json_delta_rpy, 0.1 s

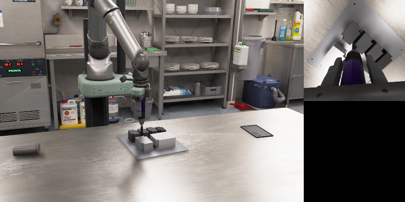R 500 102 149, -2 3 -100, -78 63 3, 44. Base. Camera 1755 -285 595, -90 31 -29, 32 95 2

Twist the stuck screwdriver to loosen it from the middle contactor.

{"arm": {"position": {"x": -0.1, "y": 0.3, "z": 0.0}, "rotation": {"roll": -0.2, "pitch": 0.3, "yaw": -12.2}}}
